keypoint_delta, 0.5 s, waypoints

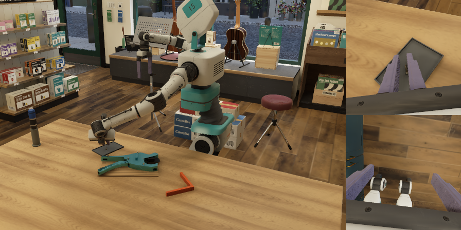R -186 605 2255, 0 100 0, 46 0 89, 128. L -357 831 1642, -4 68 73, 100 0 5, 16. Base. Camera 868, 0 37 93, 100 -1 0

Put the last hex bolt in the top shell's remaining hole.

R499501502500500500501500500 L497501502500499500500499500 B488500500
